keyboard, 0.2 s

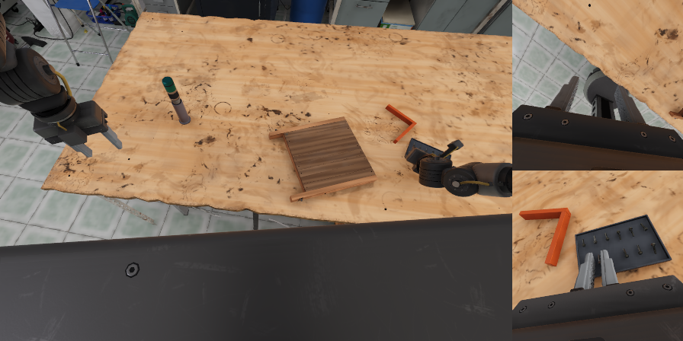R 602 696 405, 44 62 65, 83 1 -56, 12. L -373 456 284, 0 100 0, 95 0 33, 60. Base. Camera 725, 0 90 44, 100 0 0

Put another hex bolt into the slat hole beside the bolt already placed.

R> f3 x1
